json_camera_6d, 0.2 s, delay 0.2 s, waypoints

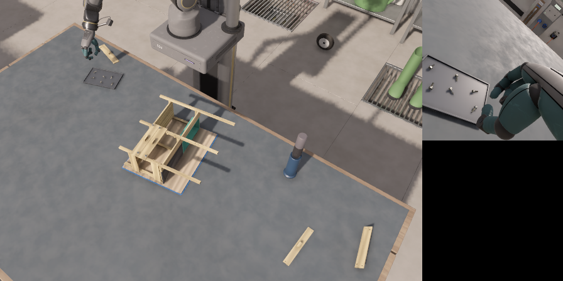R -501 -358 1573, 14 66 74, -52 68 -51, 5, tips 15 27 91, 15 52 92, 5 37 62. Base. Camera 1138, 1 -59 -81
{"arm": {"position": [-0.501, -0.358, 1.573], "rotation": [0.844, 0.313, -0.435, -0.518, 0.684, -0.513], "gripper": 0.005, "thumb": [0.015, 0.027, 0.091], "index": [0.015, 0.052, 0.092], "middle": [0.005, 0.037, 0.062]}, "base": [0.000, 0.000, 0.000]}

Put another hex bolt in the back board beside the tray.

{"arm": {"position": [-0.503, -0.336, 1.568], "rotation": [0.962, 0.099, -0.254, -0.233, 0.779, -0.582], "gripper": 0.005, "thumb": [0.015, 0.026, 0.091], "index": [0.015, 0.052, 0.092], "middle": [0.005, 0.037, 0.062]}, "base": [0.000, 0.000, 0.000]}
